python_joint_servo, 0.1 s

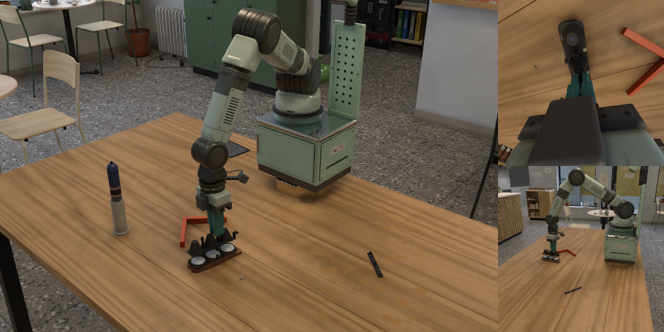R joints -19 51 -10 104 25 27 -1, 472 76 83, 0 6 -100, -17 -98 -6, 8. Camera 1294 986 883, -65 -62 -45, -69 73 -1
arm.servo_j([-0.331, 0.896, -0.179, 1.808, 0.437, 0.468, -0.009])
arm.gripper.move(0.008)

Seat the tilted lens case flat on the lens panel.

arm.servo_j([-0.257, 0.901, -0.103, 1.814, 0.470, 0.436, -0.069])
arm.gripper.move(0.000)
